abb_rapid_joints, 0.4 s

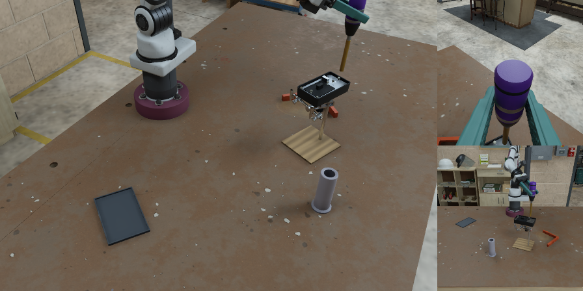R joints 9 10 103 61 49 73, 516 78 383, 70 55 -46, 62 -79 -1, 37. Camera 682 -855 767, -37 66 -66, 87 49 1
MoveAbsJ [8.9,10.3,103.1,60.6,49.4,72.6], vmax, fine, tool0;
g_MoveTo 36.9;

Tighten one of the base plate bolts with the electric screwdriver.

MoveAbsJ [8.0,10.6,106.2,63.9,49.6,67.3], vmax, fine, tool0;
g_MoveTo 27.0;
